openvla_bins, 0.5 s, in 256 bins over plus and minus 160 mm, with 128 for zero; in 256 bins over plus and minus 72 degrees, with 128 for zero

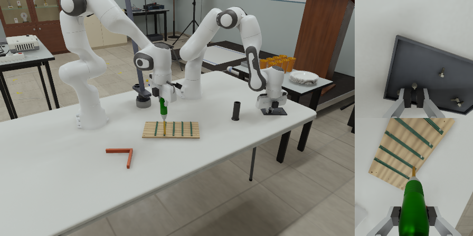R -71 -81 1309, 0 88 48, 55 40 -73, 36. L 582 -45 1644, 0 87 49, 95 -14 26, 7. Camera 786, 0 -87 -49

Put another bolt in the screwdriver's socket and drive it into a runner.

127 132 130 128 128 128 1 128 128 128 128 128 128 13
